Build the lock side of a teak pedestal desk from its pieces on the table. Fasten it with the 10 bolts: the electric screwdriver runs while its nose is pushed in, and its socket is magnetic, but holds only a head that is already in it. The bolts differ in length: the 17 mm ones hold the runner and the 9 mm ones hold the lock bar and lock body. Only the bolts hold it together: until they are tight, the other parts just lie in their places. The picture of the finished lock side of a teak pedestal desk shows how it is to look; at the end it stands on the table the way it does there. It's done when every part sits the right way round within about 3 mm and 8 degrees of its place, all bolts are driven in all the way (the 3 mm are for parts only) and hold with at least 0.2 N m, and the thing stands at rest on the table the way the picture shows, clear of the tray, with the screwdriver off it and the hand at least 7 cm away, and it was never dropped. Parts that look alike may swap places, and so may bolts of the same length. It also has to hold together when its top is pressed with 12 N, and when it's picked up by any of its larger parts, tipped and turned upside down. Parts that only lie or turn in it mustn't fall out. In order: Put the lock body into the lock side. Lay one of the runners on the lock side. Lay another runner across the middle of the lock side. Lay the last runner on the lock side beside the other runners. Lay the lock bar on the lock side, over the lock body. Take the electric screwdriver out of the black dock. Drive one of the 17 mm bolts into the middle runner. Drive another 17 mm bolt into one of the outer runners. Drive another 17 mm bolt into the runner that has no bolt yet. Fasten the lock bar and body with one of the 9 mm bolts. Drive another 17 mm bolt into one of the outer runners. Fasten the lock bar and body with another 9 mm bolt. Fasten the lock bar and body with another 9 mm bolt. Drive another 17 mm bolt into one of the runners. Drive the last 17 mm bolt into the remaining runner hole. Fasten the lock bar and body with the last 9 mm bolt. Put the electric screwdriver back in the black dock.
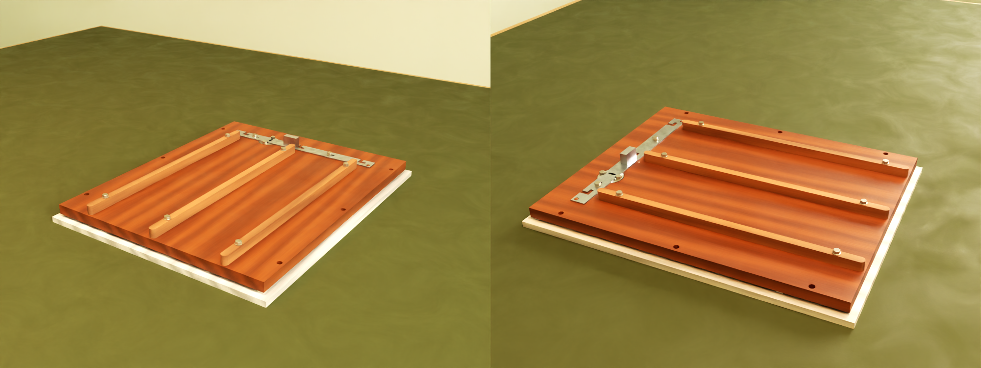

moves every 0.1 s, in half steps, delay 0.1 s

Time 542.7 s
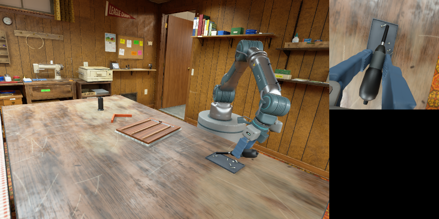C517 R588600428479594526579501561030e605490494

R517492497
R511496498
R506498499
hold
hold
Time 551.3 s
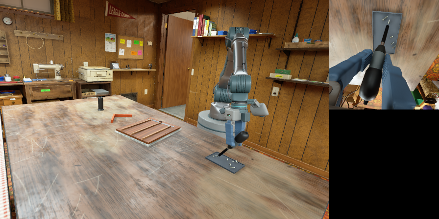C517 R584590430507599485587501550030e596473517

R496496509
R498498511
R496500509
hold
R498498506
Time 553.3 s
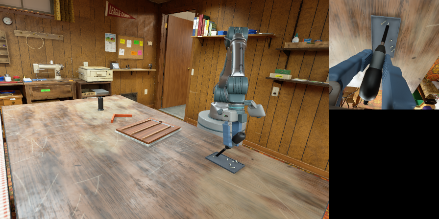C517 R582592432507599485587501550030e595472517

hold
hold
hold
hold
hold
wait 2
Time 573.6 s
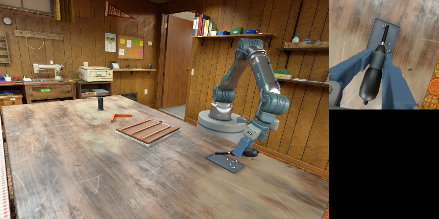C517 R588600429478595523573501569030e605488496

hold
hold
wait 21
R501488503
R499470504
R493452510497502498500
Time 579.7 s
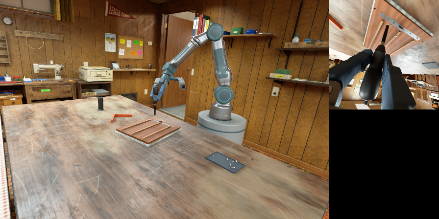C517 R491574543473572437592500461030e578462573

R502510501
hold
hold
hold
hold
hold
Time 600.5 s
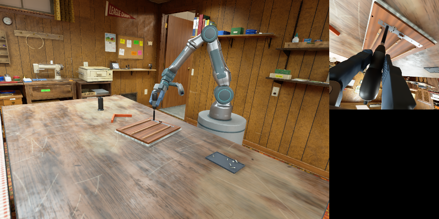C517 R491582543473573437592500461030e572464574

R511434491501500506500
R529436471502496504500
R547452445502492497500
R557472425503488492500
R560484422503486488500
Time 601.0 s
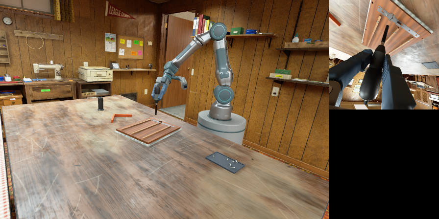C517 R497569535475574437593501464030e587460569

R561490420504484486500
R561494416506484484500
R562496411508484484500
R561498409508482484500
R563498410509482487500
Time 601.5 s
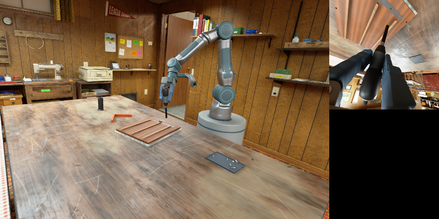C517 R512568513493580440597491476030e591459565

R565498411509484487500
R565496411511484488500
R562498411512484489500
R560500410513484492500
R563504410513484492500
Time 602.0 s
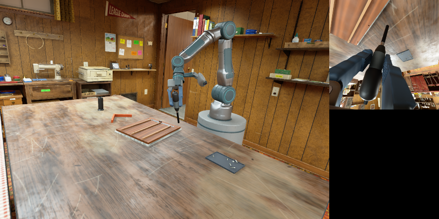C517 R529569488511587451598482489030e590460559

R563504412513486494500
R563506417512486496500
R563506420513488499500
R565508421513488499500
R568506420512490501500
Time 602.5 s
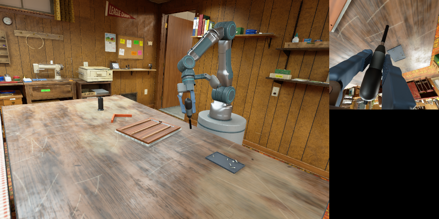C517 R545571466518592465598480497030e588462548

R568506420509490501500
R569502421508492503500
R570500424508492503500
R570498424507494504500
R570498424506494506500
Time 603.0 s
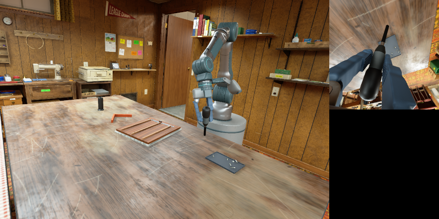C517 R560573448518595474598482502030e590465536

R573498424504494508500
R576500423503496507500
R573502426501496506500
R566504434499496504500
R558510442499498504500
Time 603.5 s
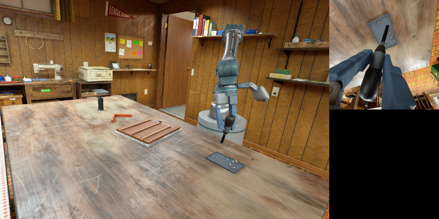C517 R580574426512597479599489506030e595470523

R551520450502498504500
R538530461503500502500
R523536470503502502500
R512536482504502501500
R504534491
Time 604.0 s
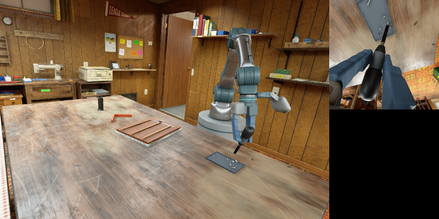C517 R589583416510598483599491505030e597476511

R499530497502500501500
R499522502
R499510502
R501502503
hold
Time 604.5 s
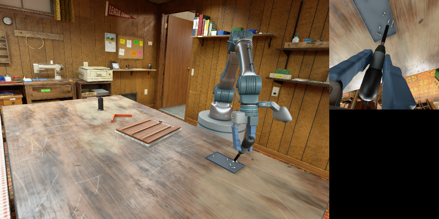C517 R589588415509598483599491505030e597478508

hold
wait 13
R500496507
R499498512
R499500512
R499500509
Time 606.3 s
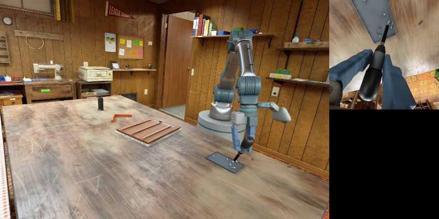C517 R589589417509598483599491505030e597478509

R500500507
R501500506
R501500506
R499500504
R499498504
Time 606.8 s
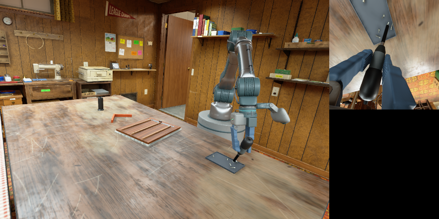C517 R589590417509598483599491505030e597478509

R499498504
R501498506
hold
R501498503
R499498504
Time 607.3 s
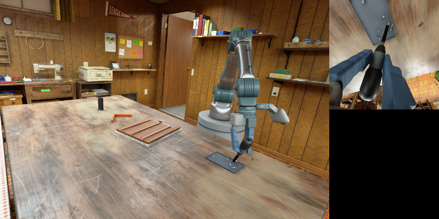C517 R589591418509598484599491505030e597478509

R499500504
R501496503
hold
hold
R499494502
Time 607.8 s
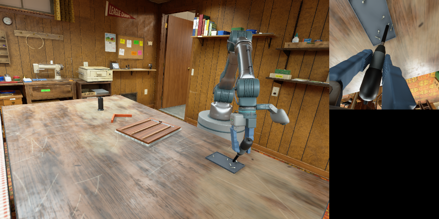C517 R589591418509598484599491505030e597478509

hold
hold
R501496503
hold
hold
hold
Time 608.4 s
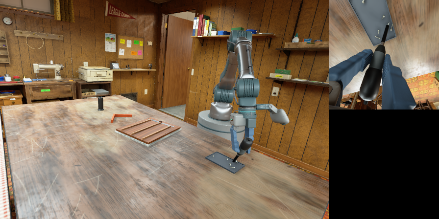C517 R589591418509598483599491505030e597478509

hold
hold
hold
hold
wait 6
R498496503500502500500
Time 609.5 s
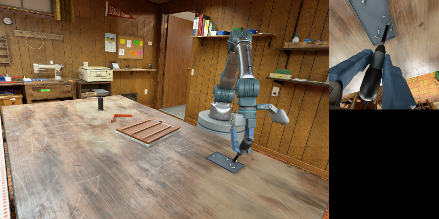C517 R589591418509598483599491505030e597478509

R496498502500506500500
R492498502500512500500
R487498501497518501500
R482498502497526501500
R478498504497530501500
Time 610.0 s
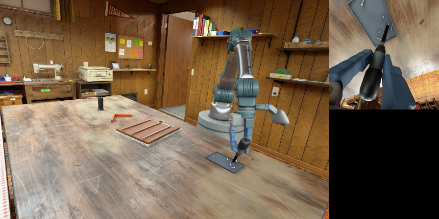C517 R586591418507598483599491492030e596478509

R478498504499532502500
R477498506499534502500
R477496506497534501500
R477496509497534501500
R478496512497534501500
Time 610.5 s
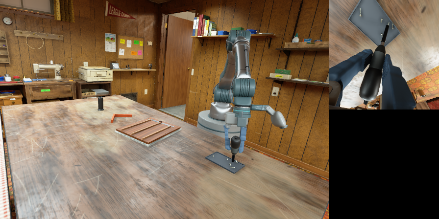C517 R580592419502598481591491460030e595477510

R479498513499534502500
R479496513499534502500
R479496513499534502500
R480498515499534502500
R482498517500534500500
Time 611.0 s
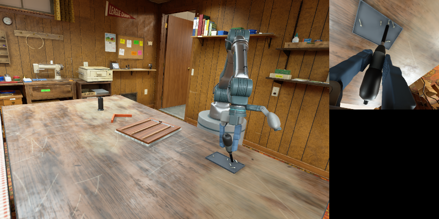C517 R574592422496598481575491434030e595476512

R486498514500526500500
hold
hold
hold
hold
R499498502499500502500
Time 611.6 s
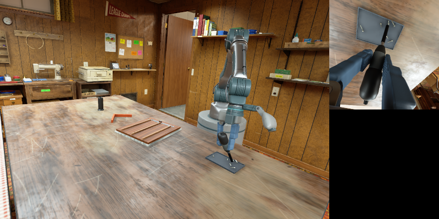C517 R573592423494598482569491428030e594476512

hold
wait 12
R497494501502500501500
R494490498503500499500
R491492496506502494500
R491498496509502489500
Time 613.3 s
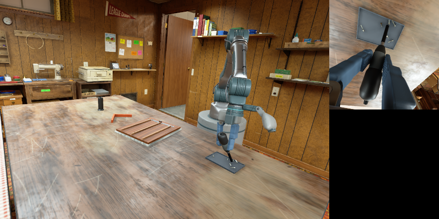C517 R572591422496599485568492428030e593477511

R490504493512502489500
R488504492512502489500
R488504492511502488500
R487506494509500487500
R489506495509500487500
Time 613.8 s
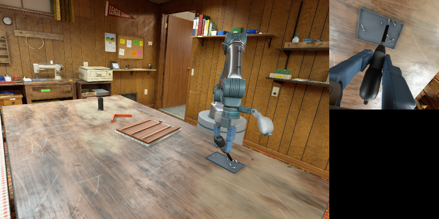C517 R569594420507600495567492426030e588483504

R489504495510500485500
R492504494509500487500
R491506496507500486500
R488508497507500486500
R486508496507500486500
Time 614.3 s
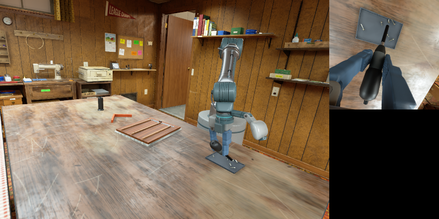C517 R567596419518598502565489425030e582491498

R489510495506498487500
R492508494506498487500
R495506497505498489500
R494504498504500491500
hold
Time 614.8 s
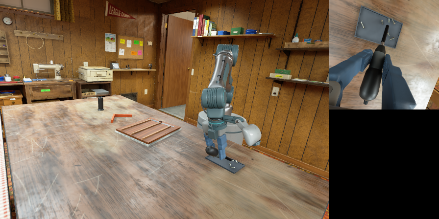C517 R564599417529595508565486425030e577498493

hold
R502496504500500500500
R501496503
hold
hold
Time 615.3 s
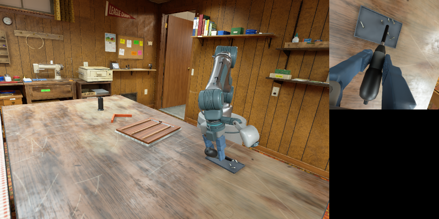C517 R564599417531595508564485425030e577499493

hold
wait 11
R503484502499498502500
R506466502496494502500
R506448502487486506500
R502442504478476507500
